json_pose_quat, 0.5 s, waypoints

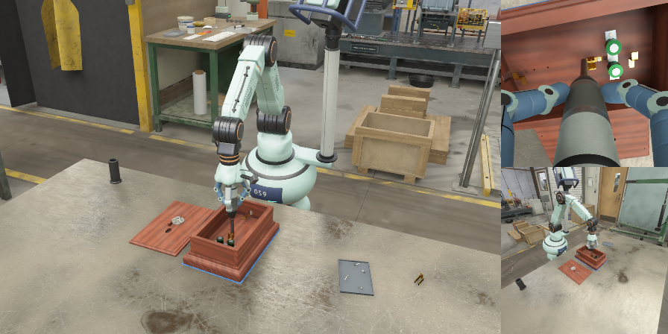R 473 50 164, 0 3 -100, 74 -67 -2, 29, tips 0 -24 144, 20 13 144, -18 9 142. Base. Camera 1561 565 907, -82 -34 -45, -39 92 2
{"arm": {"position": [0.473, 0.050, 0.164], "rotation": [0.016, -0.915, -0.403, -0.005], "gripper": 0.029, "thumb": [0.000, -0.024, 0.144], "index": [0.020, 0.013, 0.144], "middle": [-0.018, 0.009, 0.142]}, "base": [0.000, 0.000, 0.000]}

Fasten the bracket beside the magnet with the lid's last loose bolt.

{"arm": {"position": [0.473, 0.050, 0.157], "rotation": [0.012, -0.916, -0.401, -0.001], "gripper": 0.015, "thumb": [0.000, -0.011, 0.138], "index": [0.000, 0.002, 0.132], "middle": [-0.004, 0.001, 0.135]}}
